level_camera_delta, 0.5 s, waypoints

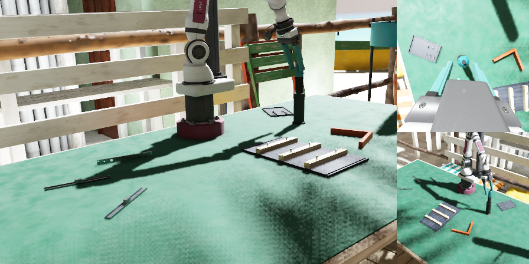R 345 184 1508, 31 94 12, 39 -1 -92, 50. Camera 396, -1 26 96, 100 5 0

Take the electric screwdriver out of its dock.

R519553507501500499500
